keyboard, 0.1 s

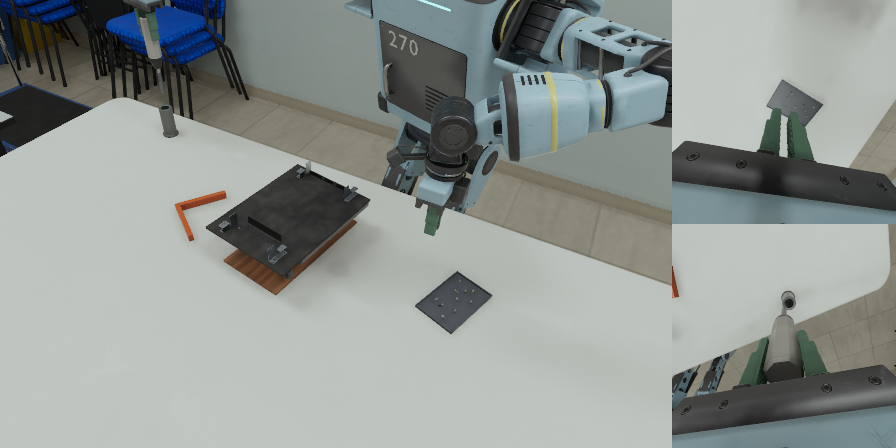R -484 509 1311, 0 100 0, -76 0 65, 34. L 193 596 664, 0 100 0, 48 0 88, 10. Base. Camera 826, 2 67 74, 100 -3 0

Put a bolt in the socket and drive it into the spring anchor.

R> d12 r3 s14 q2 x33
